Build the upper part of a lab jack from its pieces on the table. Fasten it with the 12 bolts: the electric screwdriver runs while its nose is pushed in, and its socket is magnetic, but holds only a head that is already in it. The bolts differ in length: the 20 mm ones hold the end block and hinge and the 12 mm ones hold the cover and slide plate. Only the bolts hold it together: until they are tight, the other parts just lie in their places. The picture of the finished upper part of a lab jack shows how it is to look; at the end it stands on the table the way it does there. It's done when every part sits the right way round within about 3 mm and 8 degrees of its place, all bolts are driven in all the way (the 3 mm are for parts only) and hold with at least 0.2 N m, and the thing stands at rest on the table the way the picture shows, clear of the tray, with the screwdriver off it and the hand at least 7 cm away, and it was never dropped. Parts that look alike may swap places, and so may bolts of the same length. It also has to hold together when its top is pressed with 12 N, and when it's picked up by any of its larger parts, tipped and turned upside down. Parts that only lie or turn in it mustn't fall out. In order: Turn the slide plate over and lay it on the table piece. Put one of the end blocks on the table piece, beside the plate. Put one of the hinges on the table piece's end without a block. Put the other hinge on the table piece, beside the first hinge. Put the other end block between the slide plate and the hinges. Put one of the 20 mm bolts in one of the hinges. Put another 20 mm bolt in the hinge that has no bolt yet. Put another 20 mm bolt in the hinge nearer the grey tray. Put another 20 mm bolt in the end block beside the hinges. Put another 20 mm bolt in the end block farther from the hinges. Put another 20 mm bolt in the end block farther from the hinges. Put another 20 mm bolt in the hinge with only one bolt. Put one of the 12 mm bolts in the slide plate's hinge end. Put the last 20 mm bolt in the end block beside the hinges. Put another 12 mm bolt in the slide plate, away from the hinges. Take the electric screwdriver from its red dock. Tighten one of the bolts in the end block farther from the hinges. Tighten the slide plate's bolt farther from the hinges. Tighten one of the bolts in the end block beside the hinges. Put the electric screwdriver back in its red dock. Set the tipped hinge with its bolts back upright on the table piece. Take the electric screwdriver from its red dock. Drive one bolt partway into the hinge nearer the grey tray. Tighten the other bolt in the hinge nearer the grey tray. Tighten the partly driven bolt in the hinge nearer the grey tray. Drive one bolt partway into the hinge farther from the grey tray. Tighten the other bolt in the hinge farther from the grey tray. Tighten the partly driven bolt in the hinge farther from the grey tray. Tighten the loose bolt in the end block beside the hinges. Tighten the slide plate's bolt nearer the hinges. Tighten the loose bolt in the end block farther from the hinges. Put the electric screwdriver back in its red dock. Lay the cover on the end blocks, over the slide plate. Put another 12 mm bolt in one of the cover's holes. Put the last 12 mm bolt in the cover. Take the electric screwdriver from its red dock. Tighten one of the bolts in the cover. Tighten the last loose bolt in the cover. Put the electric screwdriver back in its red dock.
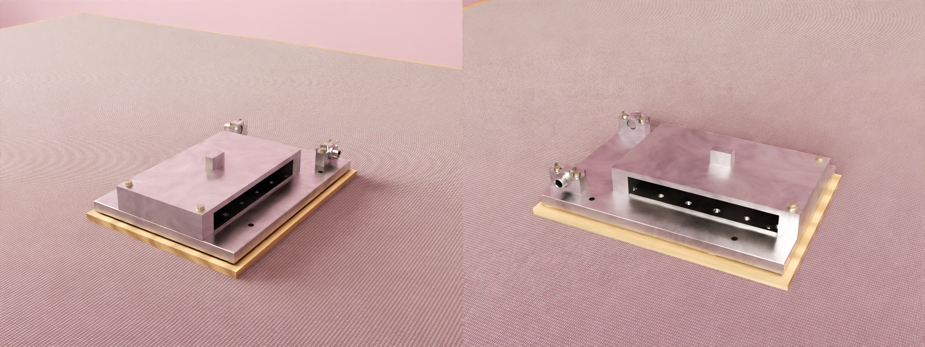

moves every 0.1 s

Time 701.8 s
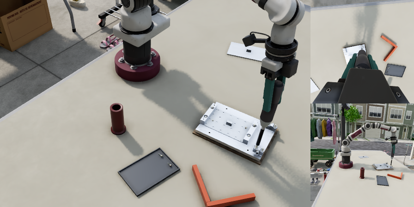C543 R574654413509599489425499434033

R499503500
hold
hold
hold
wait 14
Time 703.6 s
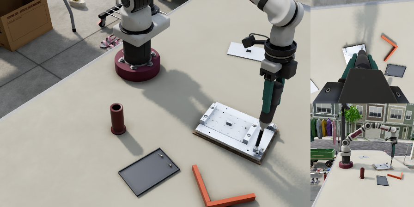C543 R574655413509599489425499434033

R500501500
R501502500
R501502500
R500502500
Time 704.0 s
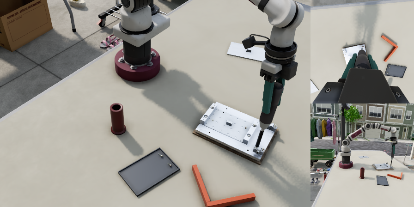C543 R574656413509599489425499434033

R499502499
R498502499
R499504499
R500505500
